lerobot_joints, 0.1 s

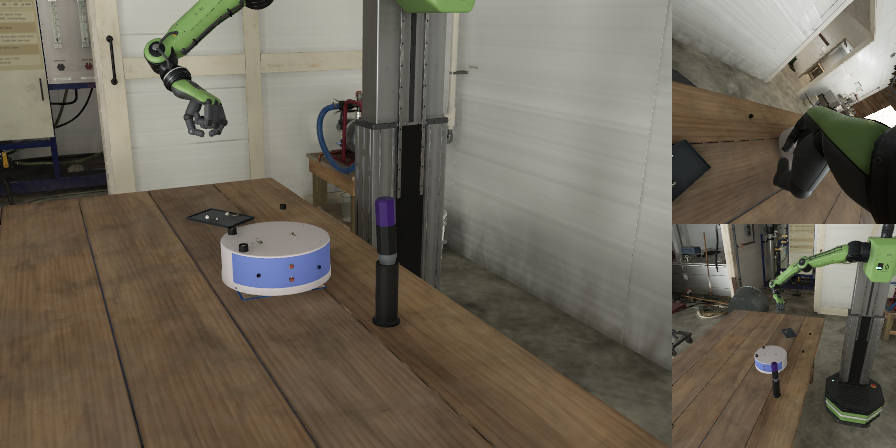R joints -56 67 32 79 26, 71 -654 231, 24 -10 -97, 73 67 11, 4, tips 17 33 106, 18 60 108, 6 44 74, -10 40 66. Torso joints 886. Base. Camera 1554 -1079 508, -85 43 -31, 46 89 -1
{"j1.pos": -56.5, "j2.pos": 66.6, "j3.pos": 32.1, "j4.pos": 78.7, "j5.pos": 26.1, "grip.pos": 4, "thumb_x.pos": 17.2, "thumb_y.pos": 33.1, "thumb_z.pos": 106.4, "index_x.pos": 18.1, "index_y.pos": 60.2, "index_z.pos": 107.5, "middle_x.pos": 6.4, "middle_y.pos": 43.5, "middle_z.pos": 74.0, "ring_x.pos": -10.1, "ring_y.pos": 40.5, "ring_z.pos": 65.8, "t1.pos": 886.1, "forward.pos": 0.0, "left.pos": 0.0, "turn_left.pos": 0.0}

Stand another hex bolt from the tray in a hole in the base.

{"j1.pos": -56.4, "j2.pos": 66.6, "j3.pos": 32.1, "j4.pos": 78.7, "j5.pos": 26.2, "grip.pos": 4, "thumb_x.pos": 17.2, "thumb_y.pos": 32.9, "thumb_z.pos": 106.5, "index_x.pos": 18.1, "index_y.pos": 60.2, "index_z.pos": 107.5, "middle_x.pos": 6.3, "middle_y.pos": 43.6, "middle_z.pos": 73.8, "ring_x.pos": -10.1, "ring_y.pos": 40.5, "ring_z.pos": 65.6, "t1.pos": 886.1, "forward.pos": -48.1, "left.pos": -0.5, "turn_left.pos": 1.3}
